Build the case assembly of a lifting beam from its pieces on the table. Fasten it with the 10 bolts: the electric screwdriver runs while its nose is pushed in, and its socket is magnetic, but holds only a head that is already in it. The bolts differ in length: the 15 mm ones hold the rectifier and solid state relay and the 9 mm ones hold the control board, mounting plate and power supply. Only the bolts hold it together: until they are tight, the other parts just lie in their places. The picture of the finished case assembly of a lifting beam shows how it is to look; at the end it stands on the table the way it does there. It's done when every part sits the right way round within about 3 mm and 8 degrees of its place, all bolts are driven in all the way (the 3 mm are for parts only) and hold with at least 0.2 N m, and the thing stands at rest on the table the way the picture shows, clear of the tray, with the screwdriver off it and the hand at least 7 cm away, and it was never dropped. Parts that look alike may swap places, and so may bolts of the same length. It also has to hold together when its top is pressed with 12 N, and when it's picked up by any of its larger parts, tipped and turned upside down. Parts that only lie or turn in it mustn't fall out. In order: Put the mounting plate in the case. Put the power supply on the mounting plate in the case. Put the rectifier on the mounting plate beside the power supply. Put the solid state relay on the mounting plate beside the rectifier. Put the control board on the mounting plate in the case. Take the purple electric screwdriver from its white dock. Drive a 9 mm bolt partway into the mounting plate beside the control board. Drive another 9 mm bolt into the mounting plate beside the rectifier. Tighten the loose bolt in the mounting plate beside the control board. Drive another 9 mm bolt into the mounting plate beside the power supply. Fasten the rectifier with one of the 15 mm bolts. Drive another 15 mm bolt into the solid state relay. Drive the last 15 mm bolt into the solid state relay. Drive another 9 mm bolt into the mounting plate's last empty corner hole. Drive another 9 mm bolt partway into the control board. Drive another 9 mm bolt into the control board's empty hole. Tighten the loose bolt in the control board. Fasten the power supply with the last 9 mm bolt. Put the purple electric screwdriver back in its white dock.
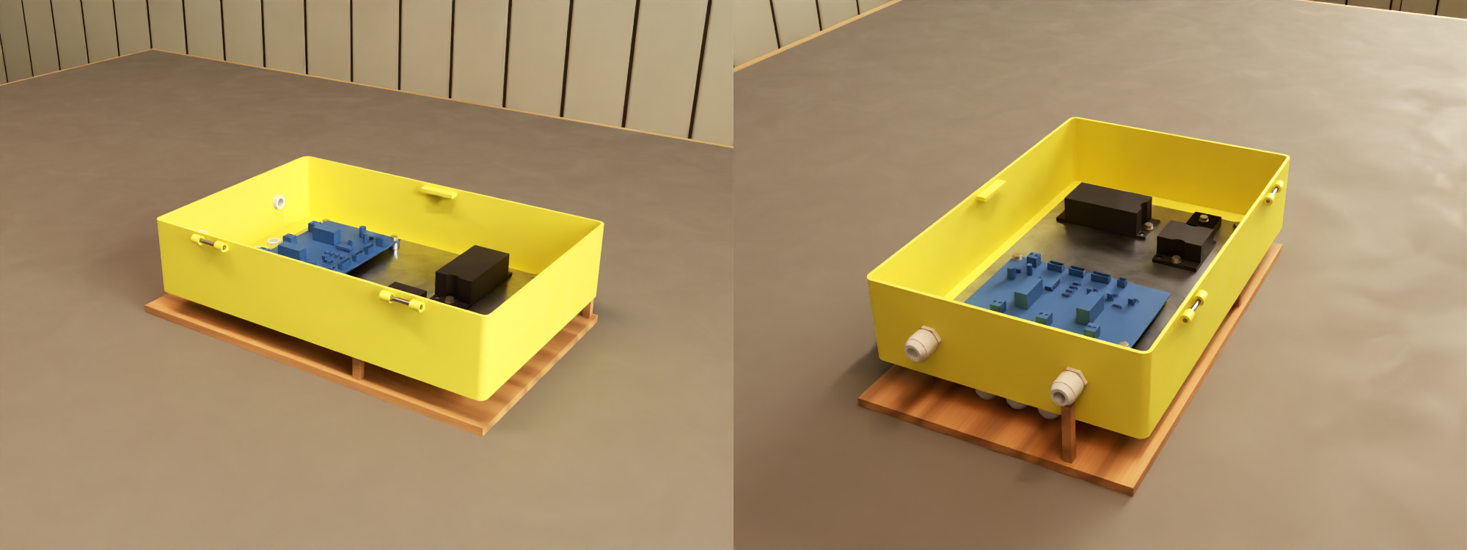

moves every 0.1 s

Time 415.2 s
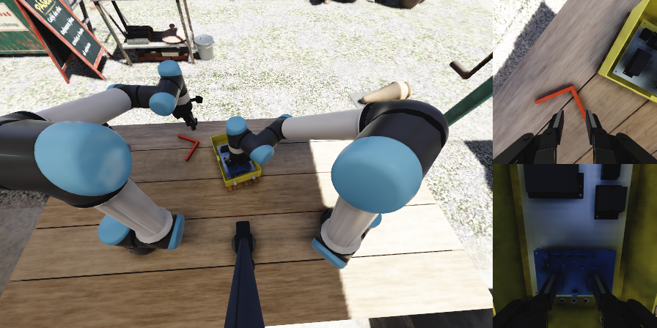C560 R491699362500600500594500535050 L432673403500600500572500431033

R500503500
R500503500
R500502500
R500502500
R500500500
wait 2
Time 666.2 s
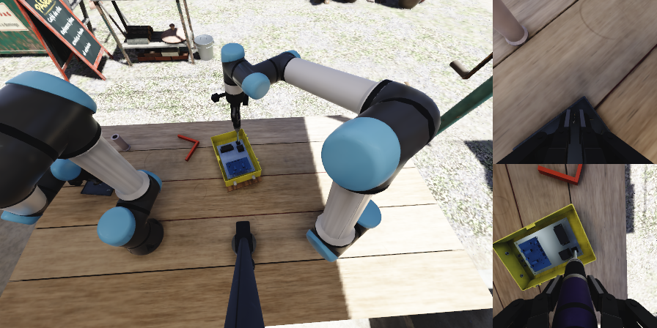C560 R488657400500600500508500600044 L330703348523593528577500436010

R500502500
R500503500
R500504500
R500504500
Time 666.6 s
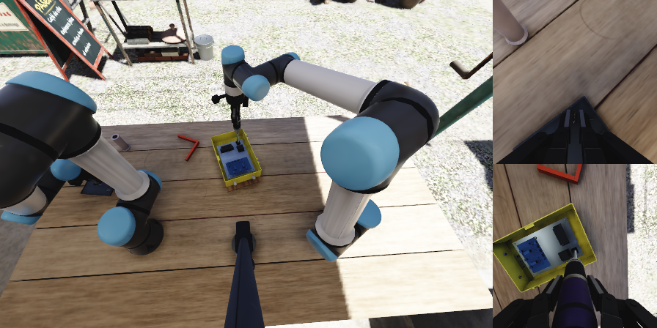C560 R488659400500600500508500600044 L330703348523593528577500436010

R500502500
R500499500
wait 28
L500502500
R502500501 L500506500
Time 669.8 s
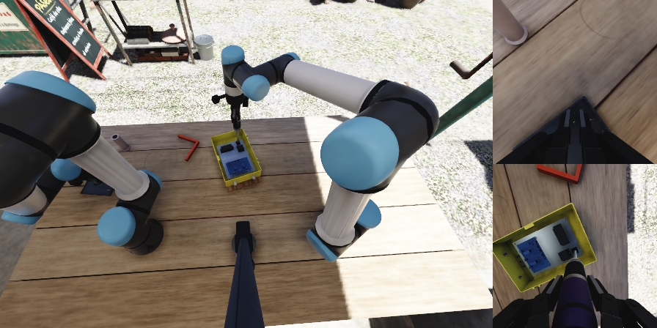C560 R488659400500600500508500600044 L330704348523593528577500436010

R501500502 L500508500
R500500502 L500508500
R498500501 L500506500
R498500500 L500505500
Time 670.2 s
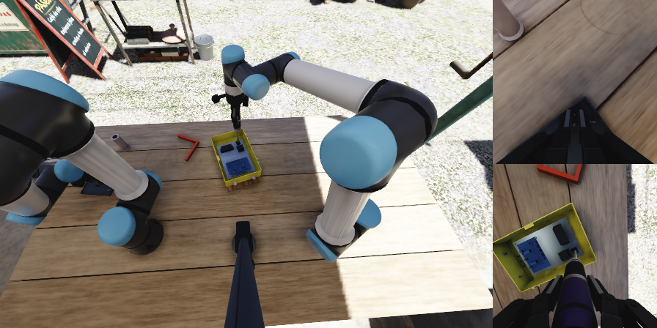C560 R488659400500600499508501600044 L330707348523593528576500436010

R498500499 L500504500
R499500498 L500503500
R500500498
R501500498 L500501500
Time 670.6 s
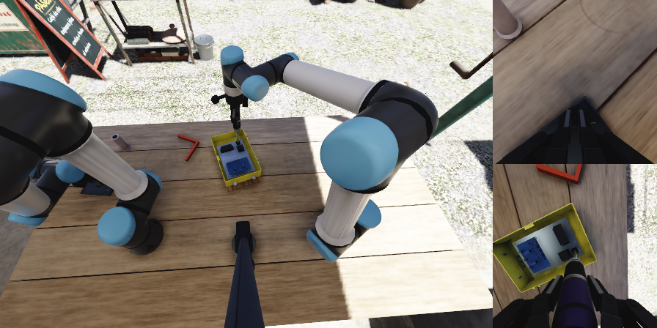C560 R488659400500600500508500600044 L330708348523593528577500436010

L500501500500500500497
R502500500 L500501500500500500508
hold
R501500501
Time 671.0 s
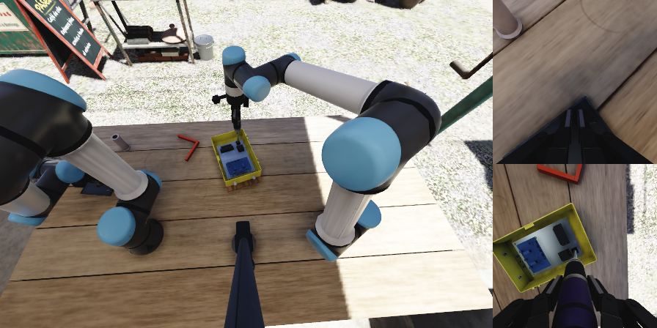C560 R489659400499600500508500600044 L330708348523593528577500436008

R500500501
R499500501
hold
hold
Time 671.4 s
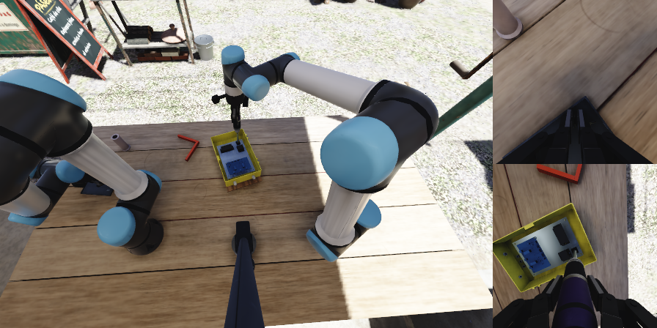C560 R488659400500600500508500600044 L330708348523593528577500436008

hold
hold
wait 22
L500501500500500500495
R500501500 L500501500501500499500
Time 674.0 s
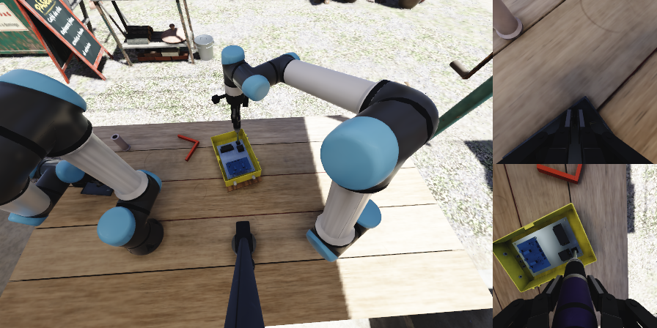C560 R488659400500600500508500600044 L330708348523593528577500436008

R500503500 L500501500502500499500
R500505500
R500505500
R500504500
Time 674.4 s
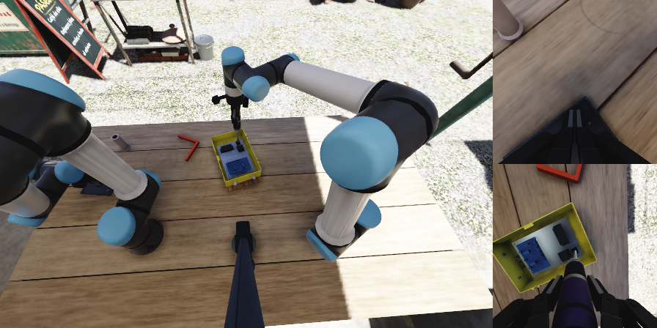C560 R488660400500600500508500600044 L330708348524593529576501436002

R500504500
L500498500
L500495500
L500493500
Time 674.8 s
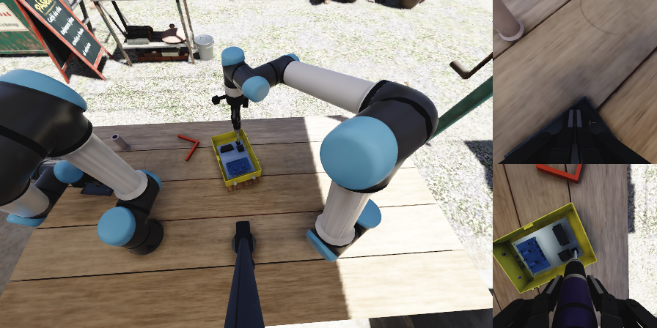C560 R488660400500600500508500600044 L330707348524593529577501436002

L500493500
L500496500
hold
R500501500
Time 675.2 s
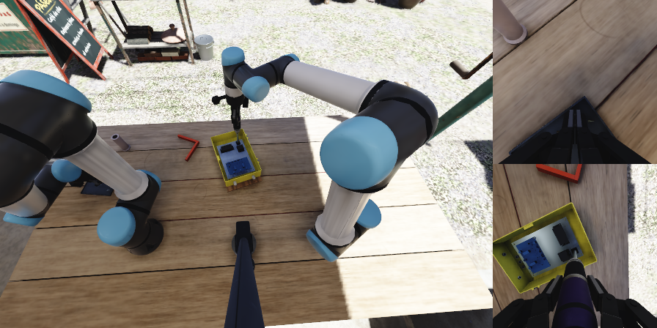C560 R488660400500600500508500600044 L330705348524593529577501436002

R500499500
R500498500
R500499500
hold
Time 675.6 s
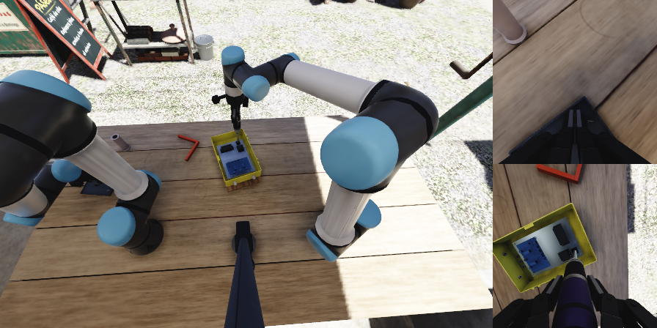C560 R488659400500600500508500600044 L330705348524593529577501436002

hold
hold
hold
hold
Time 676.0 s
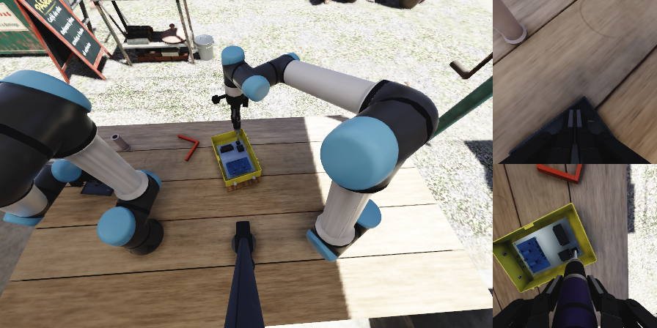C560 R488659400500600500508500600044 L330705348524593529577501436002

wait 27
R500501500
R500502500
R500505500
R500506500
R500506500
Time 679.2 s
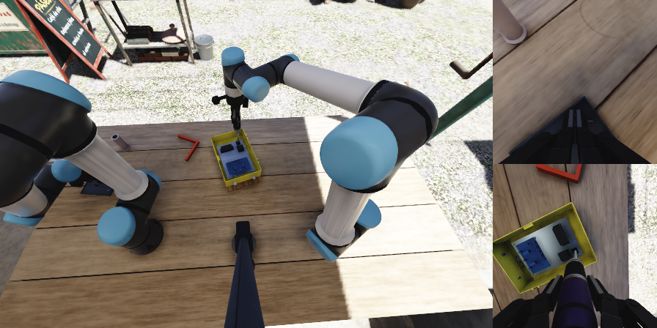C560 R488660400500600500508500600044 L330705348524593529577501436002

hold
hold
hold
hold
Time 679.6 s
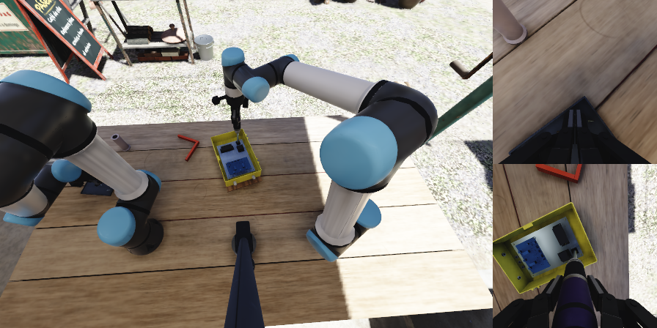C560 R488660400500600500508500600044 L330705348524593529577501436002

hold
R500504500
hold
hold
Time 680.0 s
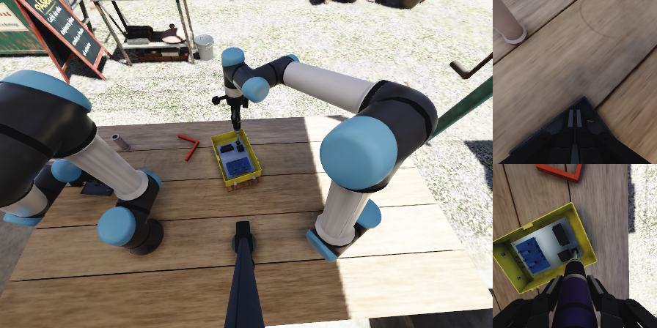C560 R488661400500600500508500600044 L330705348524593529577501436002

R500504500
hold
R500505500
hold
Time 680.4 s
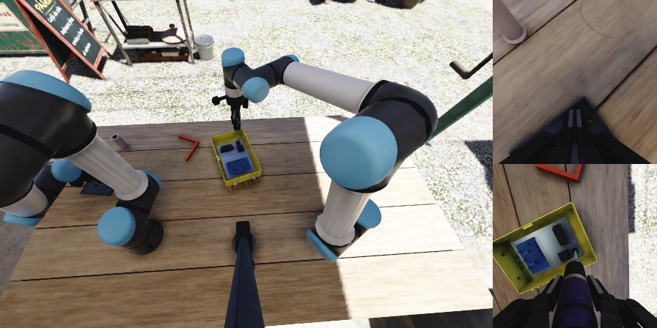C560 R488661400500600500508500600044 L330705348524593529577501436002

hold
hold
hold
hold
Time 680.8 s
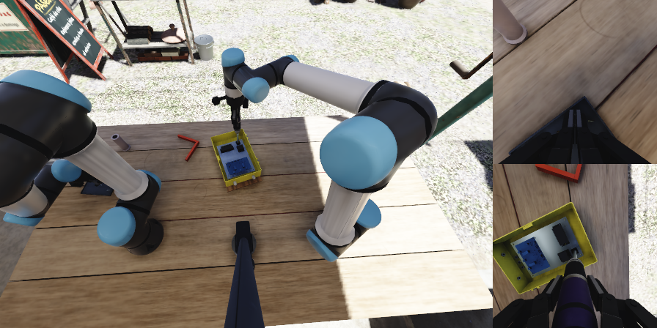C560 R488661400500600500508500600044 L330705348524593529577501436002

hold
hold
hold
R500504500
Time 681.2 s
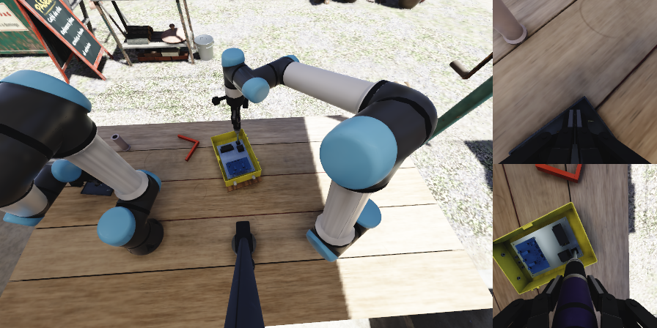C560 R488661400500600500508500600044 L330705348524593529577501436002

hold
hold
R500504500
hold
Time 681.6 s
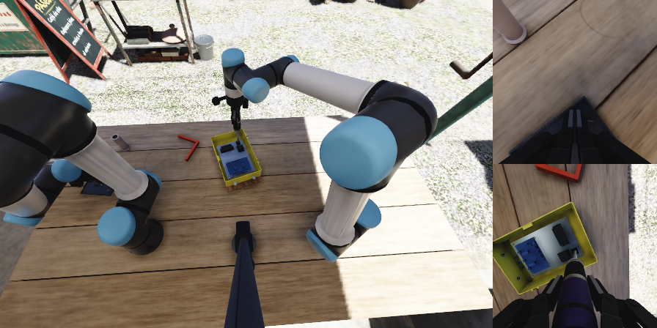C560 R488661400500600500508500600044 L330705348524593529577501436002

hold
hold
hold
hold
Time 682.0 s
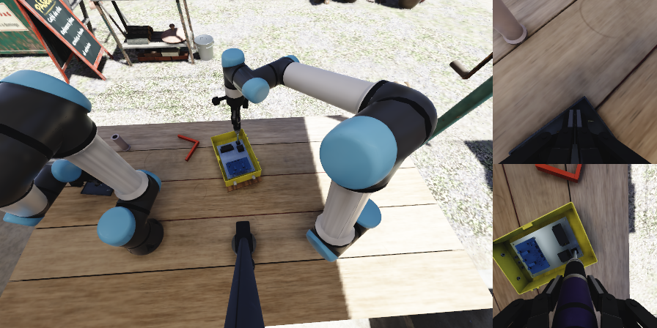C560 R488661400500600500508500600044 L330705348524593529577501436002

R500504500
hold
hold
hold
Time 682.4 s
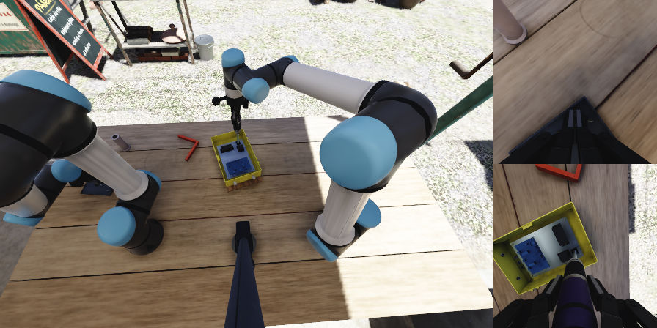C560 R488661400500600500508500600044 L330705348524593529577501436002

R500504500
hold
hold
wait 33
L501497501
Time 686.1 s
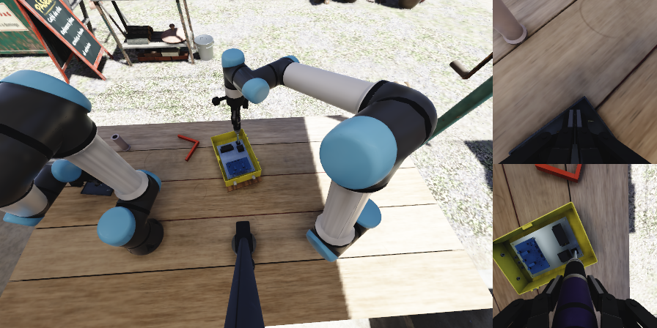C560 R488661400500600500508500600044 L330705348524593529577501436002

L501492501
L505489505
L512490511500501500500
L520490519500506504500
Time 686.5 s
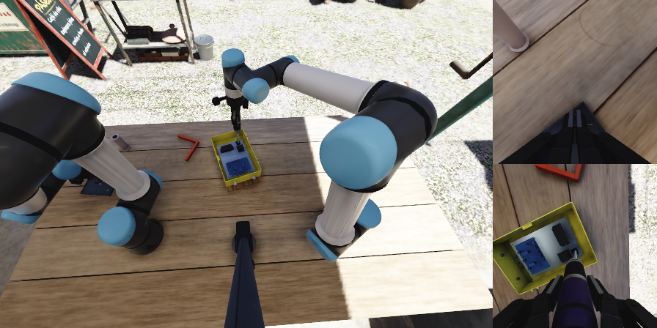C560 R488661400500600500508500600044 L333701350524593529576501435002

L528490526500512508500
L533490531500519512500
L535491532500525516500
R500498500 L537491531502529519500
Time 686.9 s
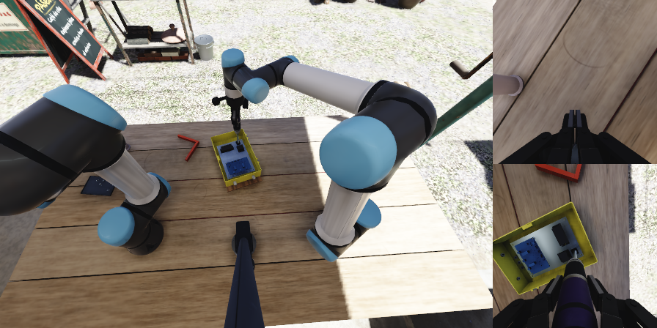C560 R488661400500600500508500600044 L346697363514596523555512417002

R501490501 L539491529503529520500
R500482501 L541491528504529520500
R498474500 L542491526506529519500
R491472501 L543492523507529519500
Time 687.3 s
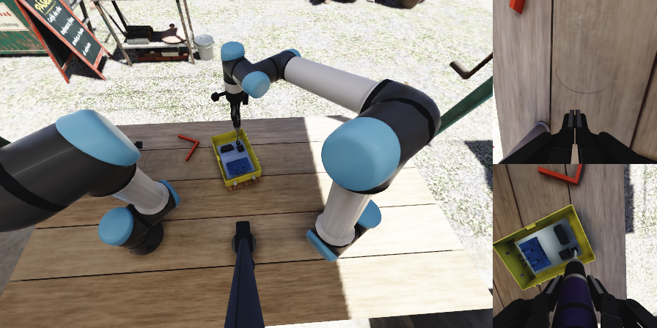C560 R488655400500600500508500600044 L364693375496596526508527404002

R482473504 L545493522508529519500
R470476507 L545493521509528518500
R459478509 L545493520510527517500
R452481510 L546494520511526516500
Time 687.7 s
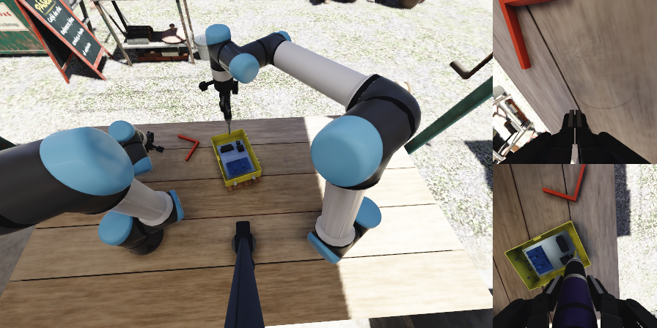C560 R476644403500600500508500600044 L383690384483589542460533415002

R450483509 L546494520512526516500
R452484505 L547494519513526515500
R454482501 L549493517514525514500
R461481493 L549492514515524513500
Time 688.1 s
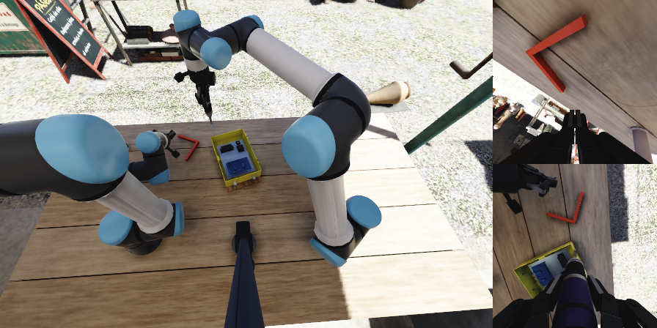C560 R455636405500600500508500600044 L404687392484575564424532443002

R469481486 L549492511516524512500
R476484484 L550492507517523510500
R483490486 L550491503517521508500
R490497491 L549492499514518506500
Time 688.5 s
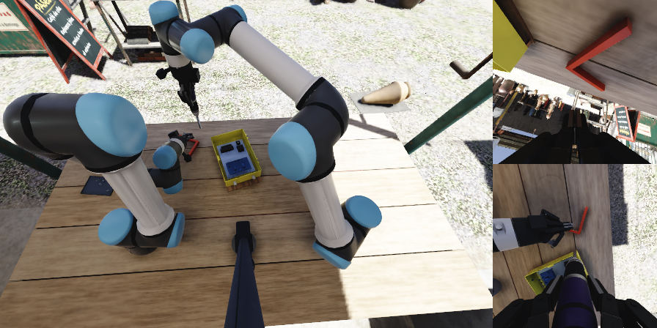C560 R444630399500600500508500600044 L426682395497556583406527479002

R495504495 L546493497511513504500
R498506499 L536495497507508502500
L524497498
L514498499
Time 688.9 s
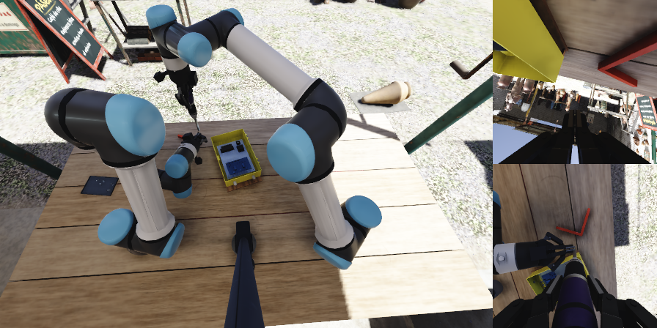C560 R442632397500600500508500600044 L442680394506547588403524493002

L506499500501501499500
hold
hold
hold
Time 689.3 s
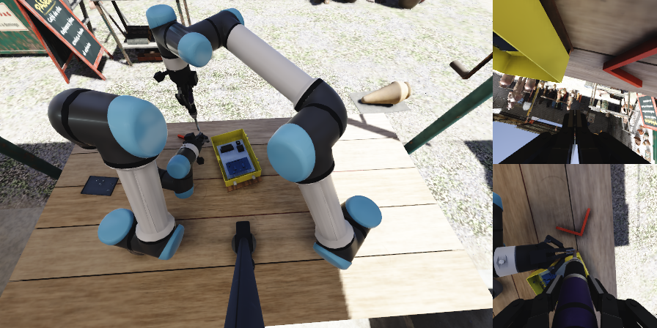C560 R442632397500600500508500600044 L444680394507547588403525494002

hold
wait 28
R501500500
R501501500
R502503500
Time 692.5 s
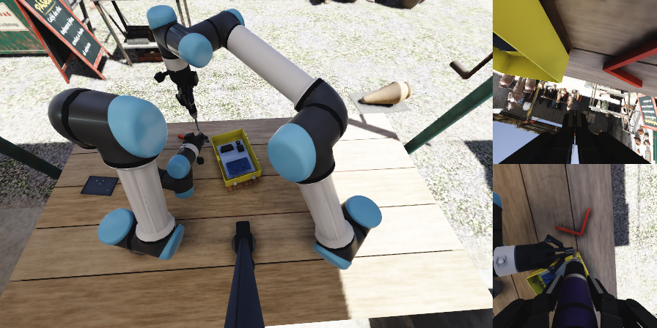C560 R443633398500600500508500600044 L443680394507547588403525494002

R501504500
R501504500 L500499499
R500503500
R500501500
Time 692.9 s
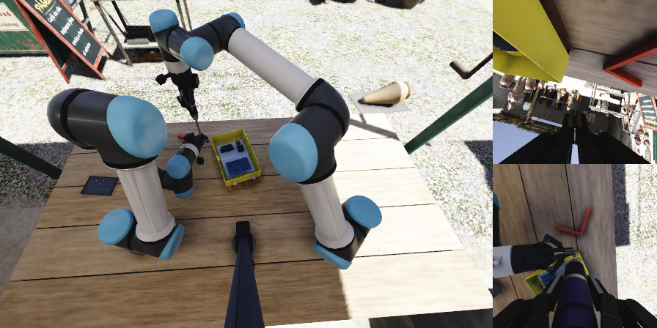C560 R443635398500600500508500600044 L443680394507547588403525494002

R500501500
R500501500
R500501500
R500499500
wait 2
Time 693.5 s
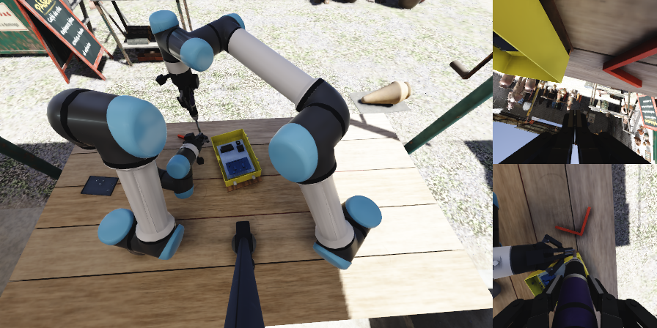C560 R443635398500600500508500600044 L443680394507547588403525494002

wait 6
R500500499
hold
R499499499
hold
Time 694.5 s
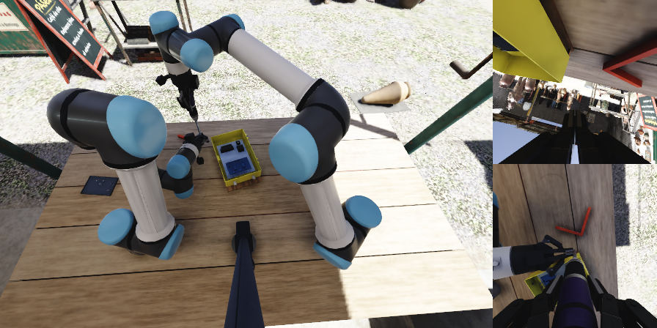C560 R443635397500600500508500600044 L443680394507547588403525494002

R498499500
R498499500
hold
hold
R499499500
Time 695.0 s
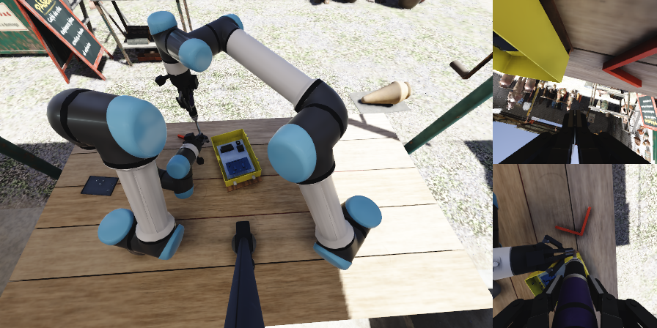C560 R442635397500600500508500600044 L443680394507547588403525494002

L500500500500500503500
L499500500499500509500
R500498500 L499500499498500514500
R501498500 L498499499498500516500
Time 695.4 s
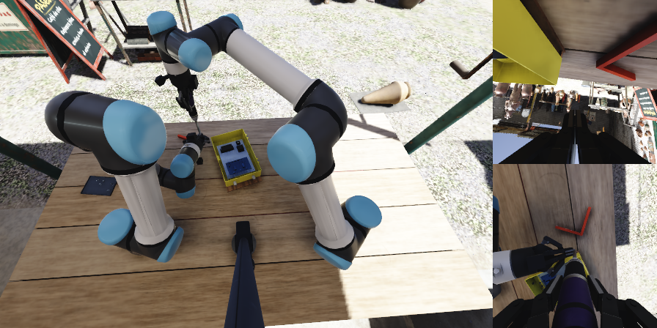C560 R442635397500600500508500600044 L443680393500549587401510494002

L498499500499500514500
R501499500
R501499500
L500501500500500501500
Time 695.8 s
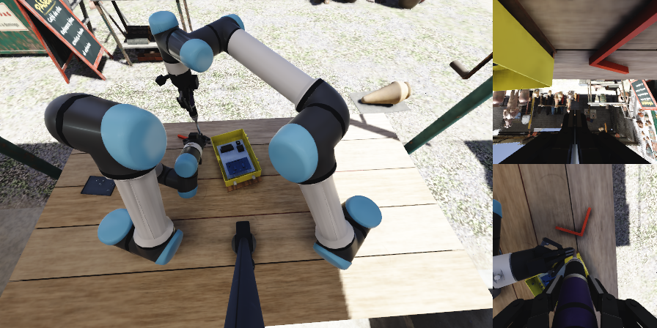C560 R443635397499600500508500600044 L443679393495549587400501494002

hold
hold
L500500500
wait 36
L500501500499500500507
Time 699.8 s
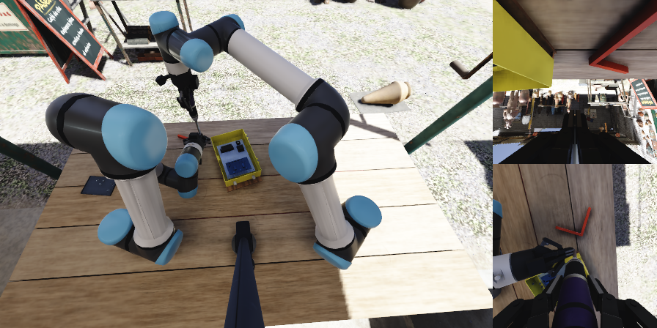C560 R443635397499600500508500600044 L443679393495549587400500494002

hold
hold
hold
hold
hold
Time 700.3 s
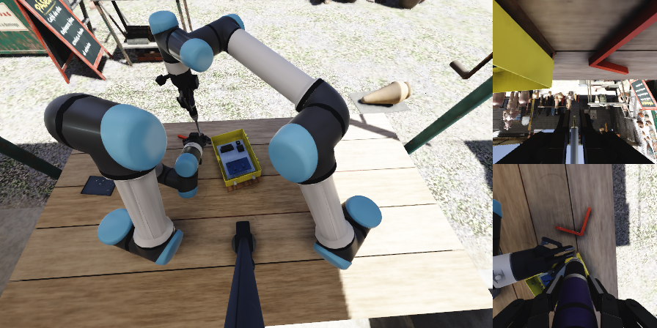C560 R443635397500600500508500600044 L443680393495549587400500494013

L500499498
L501498492
L499497488
L494498488
